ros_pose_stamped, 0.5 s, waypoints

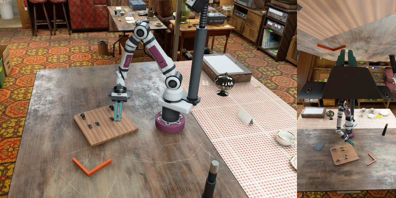R 245 -190 112, 65 35 -67, -45 89 2, 8. Camera 1142 506 932, -74 -42 -52, -51 86 3
pose: {position: {x: 0.2451, y: -0.1897, z: 0.1116}, orientation: {x: -0.209, y: 0.890, z: 0.105, w: 0.391}}
gripper: {position: 0.0083}

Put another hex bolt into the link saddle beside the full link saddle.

pose: {position: {x: 0.2117, y: -0.2119, z: 0.0942}, orientation: {x: -0.386, y: 0.906, z: 0.112, w: 0.133}}
gripper: {position: 0.0003}
